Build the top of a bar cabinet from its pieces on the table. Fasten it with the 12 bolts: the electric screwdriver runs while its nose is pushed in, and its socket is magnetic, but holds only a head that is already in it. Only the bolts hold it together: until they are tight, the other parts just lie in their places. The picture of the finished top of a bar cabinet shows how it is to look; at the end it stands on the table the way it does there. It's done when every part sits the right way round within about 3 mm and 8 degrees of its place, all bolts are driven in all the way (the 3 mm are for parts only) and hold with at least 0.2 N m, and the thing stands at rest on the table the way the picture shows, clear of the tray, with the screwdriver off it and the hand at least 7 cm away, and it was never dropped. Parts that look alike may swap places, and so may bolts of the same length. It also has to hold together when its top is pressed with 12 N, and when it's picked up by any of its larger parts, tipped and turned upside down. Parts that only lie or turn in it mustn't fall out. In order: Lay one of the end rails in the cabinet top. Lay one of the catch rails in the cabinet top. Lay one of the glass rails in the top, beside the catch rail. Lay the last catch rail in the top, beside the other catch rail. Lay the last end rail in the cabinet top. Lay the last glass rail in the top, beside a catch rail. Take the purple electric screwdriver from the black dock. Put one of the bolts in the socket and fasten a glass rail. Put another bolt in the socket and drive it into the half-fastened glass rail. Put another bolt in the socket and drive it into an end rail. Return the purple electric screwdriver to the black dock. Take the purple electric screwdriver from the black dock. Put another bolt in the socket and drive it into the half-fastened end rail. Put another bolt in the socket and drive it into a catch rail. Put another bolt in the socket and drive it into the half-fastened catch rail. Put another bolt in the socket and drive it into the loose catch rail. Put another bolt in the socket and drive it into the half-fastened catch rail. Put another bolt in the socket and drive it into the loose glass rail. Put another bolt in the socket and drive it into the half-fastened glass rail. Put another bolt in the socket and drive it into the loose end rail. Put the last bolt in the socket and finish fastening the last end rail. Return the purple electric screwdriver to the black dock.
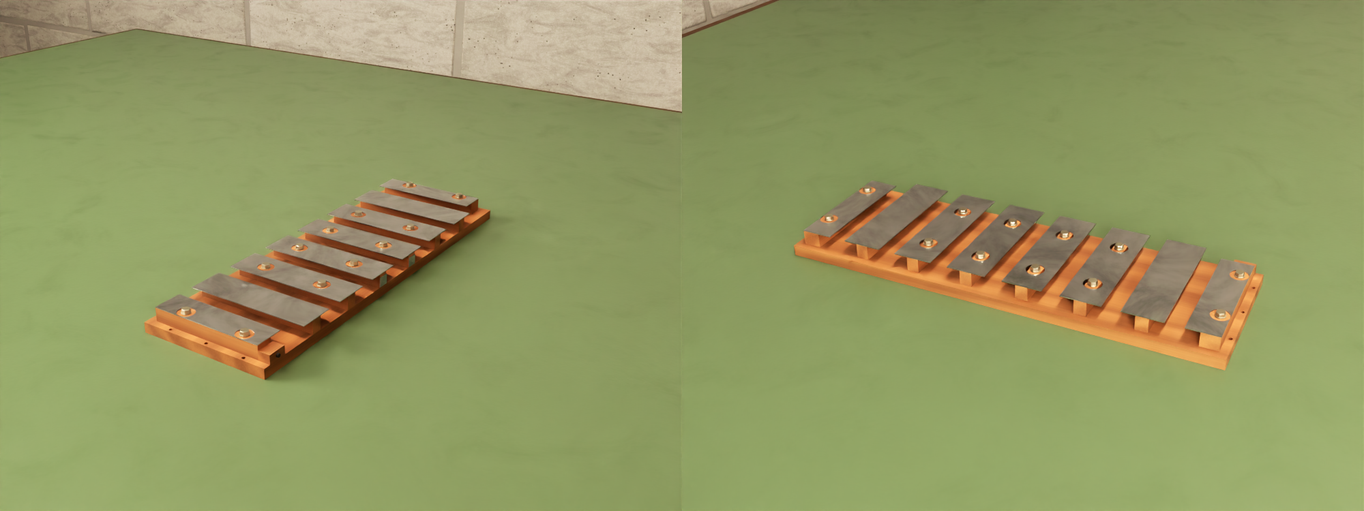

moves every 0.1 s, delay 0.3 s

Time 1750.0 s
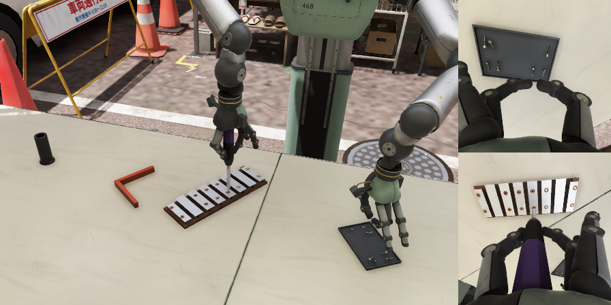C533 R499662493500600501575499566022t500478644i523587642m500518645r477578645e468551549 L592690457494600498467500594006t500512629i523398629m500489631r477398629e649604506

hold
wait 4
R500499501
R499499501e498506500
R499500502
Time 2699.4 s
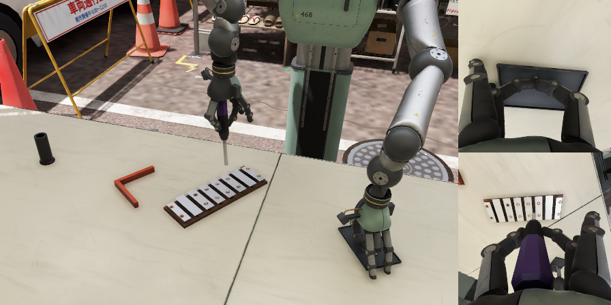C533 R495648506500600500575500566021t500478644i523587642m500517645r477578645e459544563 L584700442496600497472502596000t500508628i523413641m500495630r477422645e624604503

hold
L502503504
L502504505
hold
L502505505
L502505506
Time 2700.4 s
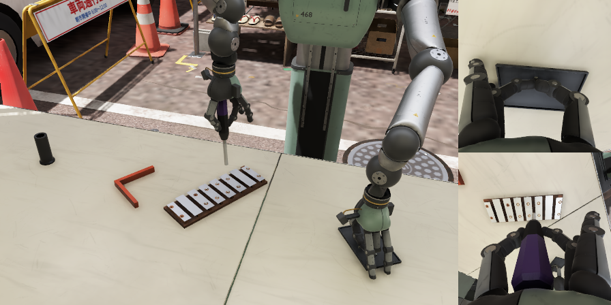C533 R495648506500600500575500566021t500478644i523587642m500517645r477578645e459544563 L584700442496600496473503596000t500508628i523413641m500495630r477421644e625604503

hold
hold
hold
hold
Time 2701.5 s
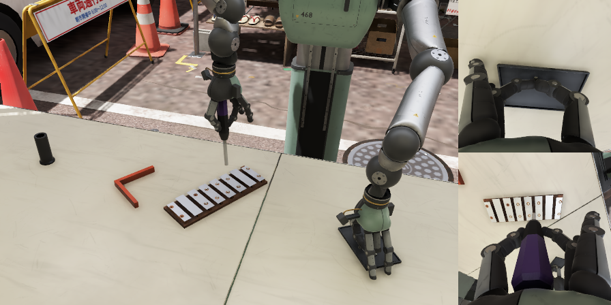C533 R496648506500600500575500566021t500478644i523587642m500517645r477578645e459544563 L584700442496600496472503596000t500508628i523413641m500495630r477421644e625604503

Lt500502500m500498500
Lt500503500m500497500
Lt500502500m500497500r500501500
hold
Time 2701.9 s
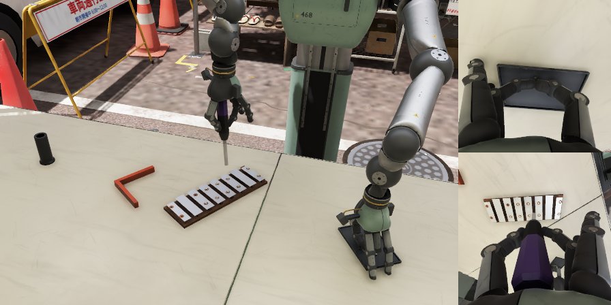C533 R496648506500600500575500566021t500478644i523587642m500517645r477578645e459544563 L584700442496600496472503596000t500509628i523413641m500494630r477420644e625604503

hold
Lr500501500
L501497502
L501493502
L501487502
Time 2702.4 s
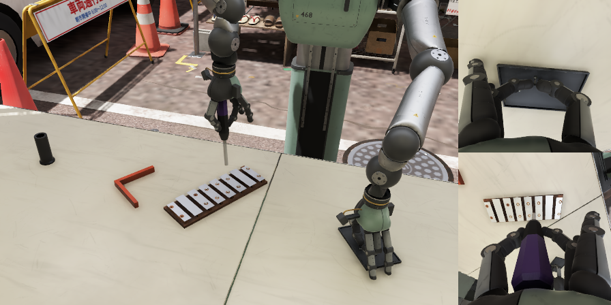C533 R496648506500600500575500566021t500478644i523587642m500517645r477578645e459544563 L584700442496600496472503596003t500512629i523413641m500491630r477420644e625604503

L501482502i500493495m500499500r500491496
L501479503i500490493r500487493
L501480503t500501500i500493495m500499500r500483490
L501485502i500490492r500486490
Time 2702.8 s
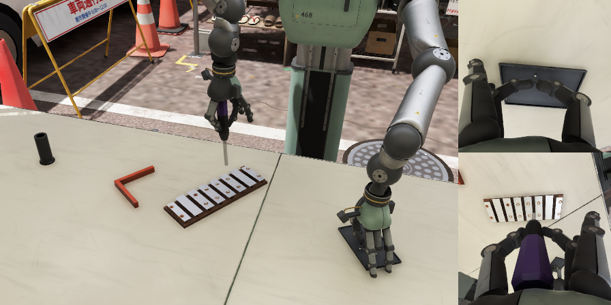C533 R496648506500600500575500566021t500478644i523587642m500517645r477578645e459544564 L584696442496600496472503596003t500512628i523412641m500491630r477421644e627602502

L501490501r500490492
Li500494494r500494495
L501498502
Li500497497
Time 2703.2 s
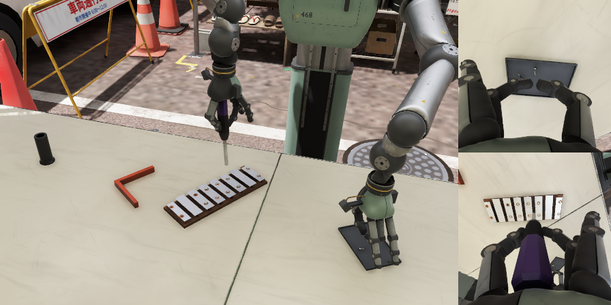C533 R496648506500600500575500566021t500478644i523587642m500517645r477578645e459544564 L584689442496600496472503596005t500512628i523402634m500490630r477402633e630600501

Li500498498
hold
hold
Lt500500501
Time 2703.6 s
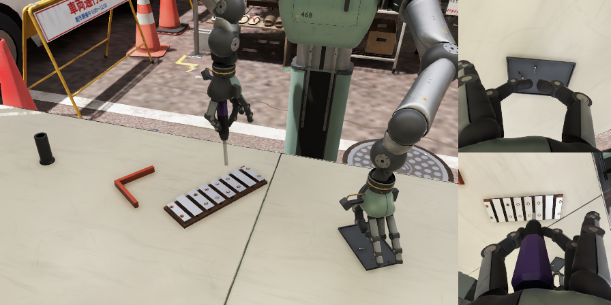C533 R496648506500600500575500566021t500478644i523587642m500517645r477578645e459544564 L584689442496600496472502596005t500512628i523401633m500490630r477398629e630600501

Li500497498
hold
Li500496496
Li500497497
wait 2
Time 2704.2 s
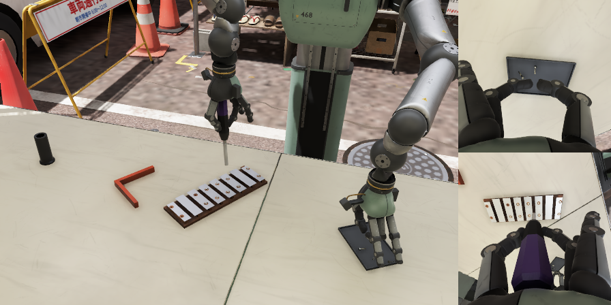C533 R496648506500600500575500566021t500478644i523587642m500517645r477578645e459544564 L584689442496600496472502596005t500512629i523400631m500490630r477398629e630600501

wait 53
L501501502
L501504501
L502510501501499501500
L502516502502498502500
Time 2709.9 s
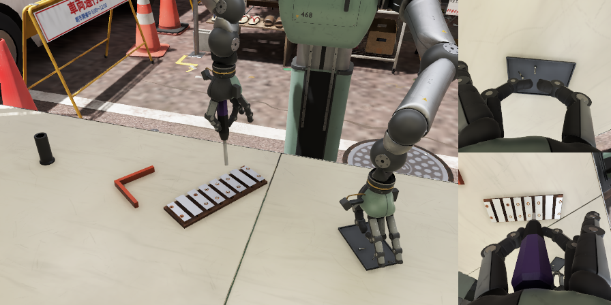C533 R496648506500600500575500566021t500478644i523587642m500517645r477578645e459544564 L584689442496600496472503596005t500512629i523398629m500490630r477398629e630600501

L502520503
L501519504501499501500
L502514503
L502508503
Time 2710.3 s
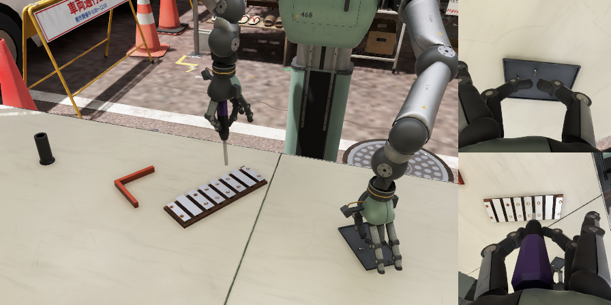C533 R496648506500600500575500566021t500478644i523587642m500517645r477578645e459544564 L584696442494600498471500596005t500512629i523398629m500490630r477398629e626603502

L501504503
L501504502
L501503501
L501502502
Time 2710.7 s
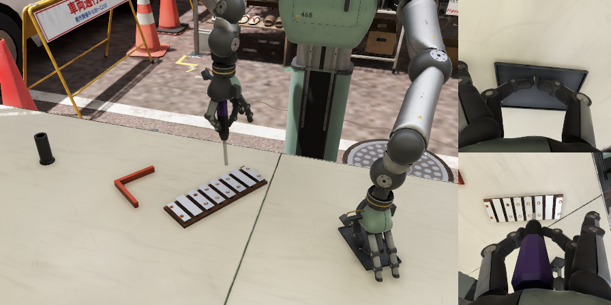C533 R496648506500600500575500566021t500478644i523587642m500517645r477578645e459544564 L584701442494600499470499595005t500512629i523398629m500490630r477398629e624605503

hold
L501501503
Lt500499501m500501501
Lt500496501m500504501
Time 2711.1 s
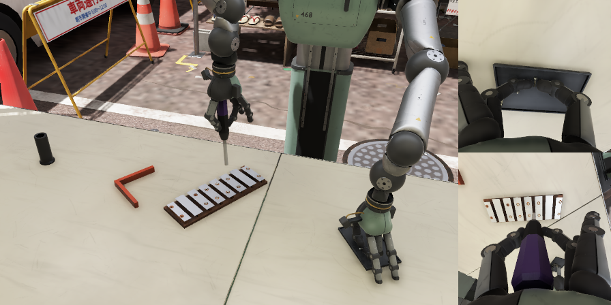C533 R496648506500600500575500566021t500478644i523587642m500517645r477578645e459544563 L584702442494600499470499595005t500512628i523398629m500490630r477398629e623605503

hold
Lt500496500m500504500
L501500502t500499500m500501500
Lt500500499i500501501m500502498r500501501
Lt500499499i500505504m500504498r500505504
L501497503i500506505r500506505
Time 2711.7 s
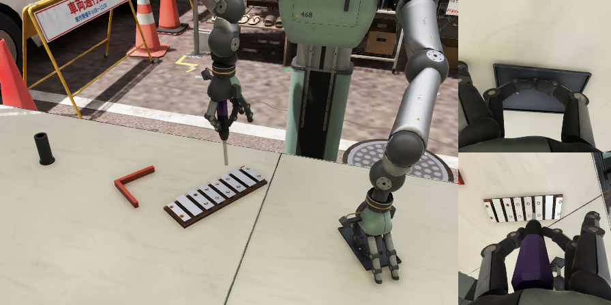C533 R496648506500600500575500566021t500478644i523587642m500517645r477578645e459544563 L584702442494600499470499595000t500508629i523398629m500493630r477398629e623605503

L501494503i500506505r500506505
L502490502t500498499i500506505m500504498r500506505
L502486502t500497498i500507505m500505497r500506505
L502484502t500496498i500507505m500506497r500507505
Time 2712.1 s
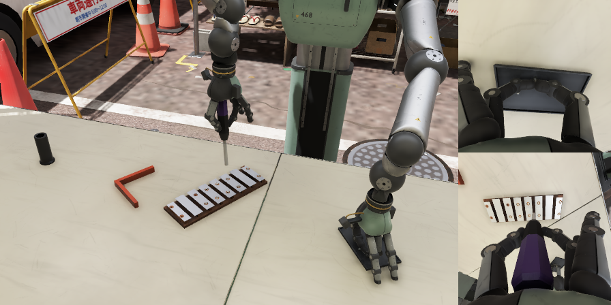C533 R496648506500600500575500566021t500478644i523587642m500517645r477578645e459544563 L584701442494600499470499595000t500509628i523402633m500494630r477402633e623605503

L502486502i500507504r500505503
L501491502i500507504
Li500506504r500504502
Li500507504r500506503
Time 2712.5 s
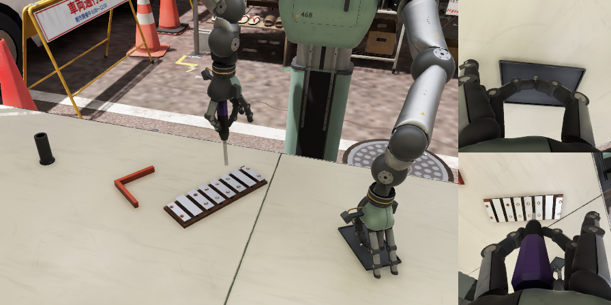C533 R496648506500600500575500566021t500478644i523587642m500517645r477578645e459544564 L585696442494600499470499595000t500508628i523410639m500494630r477409639e627603502

Li500505502r500507504
Li500502501r500506503
Li500502501r500505502
Lt500498499i500499499m500504498r500501500
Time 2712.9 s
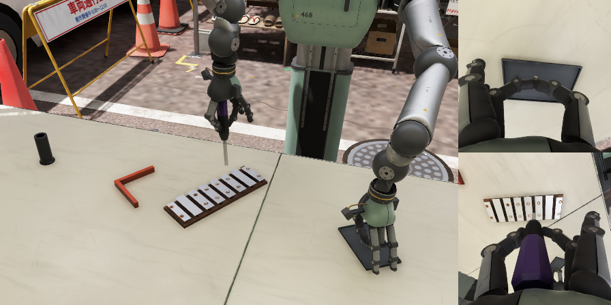C533 R496648506500600500575500566021t500478644i523587642m500517645r477578645e459544564 L585695442494600499470499595000t500508628i523417643m500494630r477414641e627602502

Li500497498r500496498
Li500494497r500494497
Lr500495497
Li500496498r500496498
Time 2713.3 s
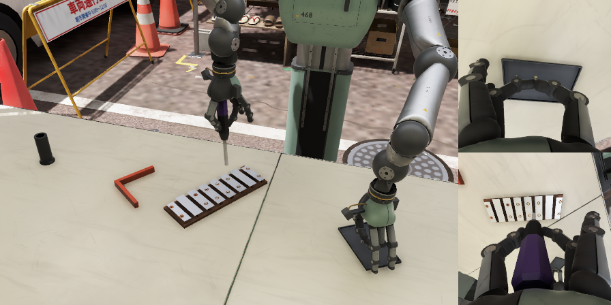C533 R496648506500600500575500566021t500478644i523587642m500517645r477578645e459544564 L585695442494600499470499595000t500508628i523419644m500495630r477419643e627602502

Lt500497499
hold
Li500499499
hold
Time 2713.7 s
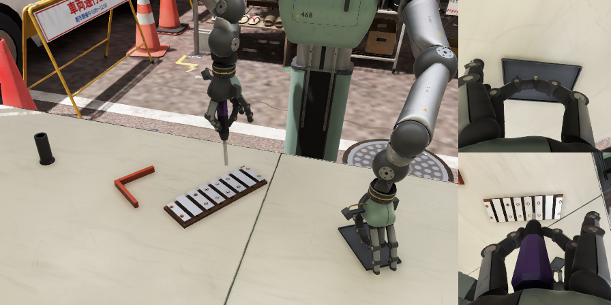C533 R496648506500600500575500566021t500478644i523587642m500517645r477578645e459544564 L585695442494600499470499595000t500508628i523414641m500495630r477413641e627602502

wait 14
Lt500498499
hold
hold
hold
Li500501501r500501500
hold
Lm500505497r500501501
Li500501501
hold
hold
hold
Li500499499
hold
Li500500499
Li500501501
hold
hold
Li500500499
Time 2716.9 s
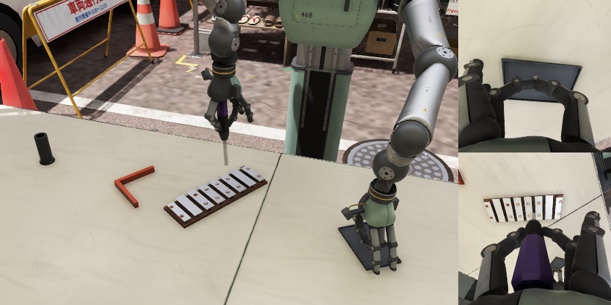C533 R496648506500600500575500566021t500478644i523587642m500517645r477578645e459544564 L585695442494600499470499595000t500508629i523414641m500495630r477414641e627602502

Li500498499
Li500499499
Li500501500
Li500501500
Li500501500
hold
R502498501 L501498503
R506497498500501500500 L499495504500500502500
R512497494501503501500 L496491506500501505500
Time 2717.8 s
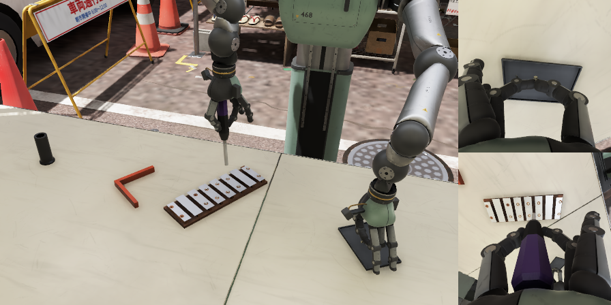C533 R496648506500600500575500566021t500478644i523587642m500517645r477578645e459544564 L585695442494600499470499595000t500508628i523415641m500495630r477414641e627602502

R522496488502506501500 L491485511500503513500
R531494482502508501500 L486481517499504521500
R538493477502510502500 L479484524499505530500e562521514
R543492475502511503500 L471489530498506538500
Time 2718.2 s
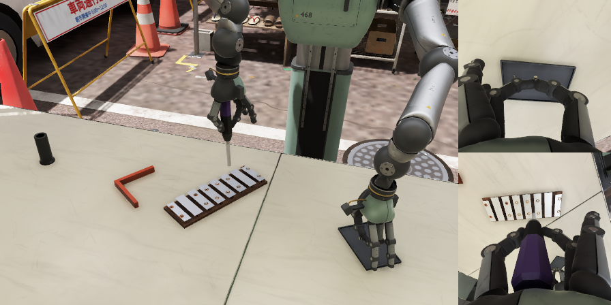C533 R500647503500600502578499562021t500478644i523587642m500517645r477578645e463544559 L582691444485599499472497596000t500508628i523415641m500495630r477414641e636604502

R543492474502511503500e548501466 L468492532497507542500
R543492474503511502500 L467492532495507544500
R543493474502511502500 L466495533494505546500
R542494475502510502500e559504478 L466499534493504545500
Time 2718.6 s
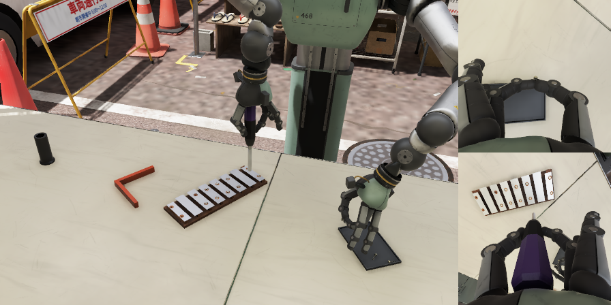C533 R518645492496600506587500549021t500479644i523587642m500517645r477578645e480545546 L569686455438578498485490598000t500508628i523415641m500495630r477414641e661616512

R540496476501507502500e560503483 L470499530493503540500
R537500478500504501500 L474500525494501534500i500501501
R530505483 L479502519495500525500i500504502m500505496r500502501
R521507487499501500500 L484504514497500516500i500505503r500503501
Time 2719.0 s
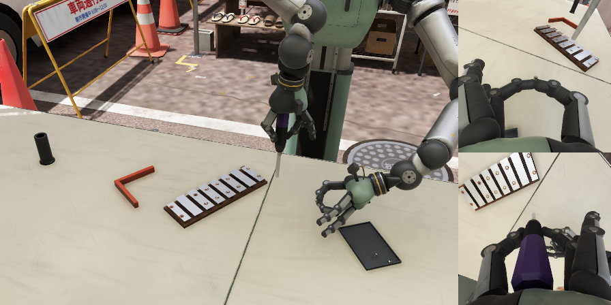C533 R537643481494599510593502536021t500479644i523587642m500517645r477578645e505546536 L554683468403526499497495600000t500508628i523415641m500495630r477414641e665634528

R511505493 L491502507499500509500i500505503r500503502
R504503498 Li500504502r500504502
Lr500504502
R500499502 Lr500502501
